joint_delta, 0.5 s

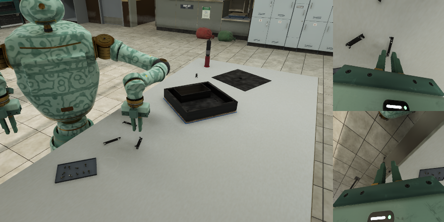R joints 106 53 -94 132 123 -106 112, 400 -198 887, 0 0 -100, 0 100 0, 16. L joints 75 54 -64 107 116 -120 -122, 503 284 838, 0 0 -100, 51 86 0, 16. Torso joints 224. Base. Camera 1327 91 1407, -80 32 -50, 37 93 0

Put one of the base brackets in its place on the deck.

L443454506441408553447500 B500500500
